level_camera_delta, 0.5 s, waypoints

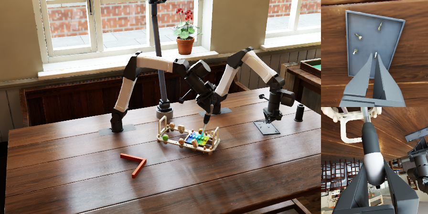R 228 760 1521, 67 72 -20, 29 0 96, 34. L 579 918 1683, 0 100 0, 100 0 8, 10. Camera 952, 0 44 90, 100 1 0

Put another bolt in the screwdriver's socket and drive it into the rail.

R498502501499500498490 L500499500
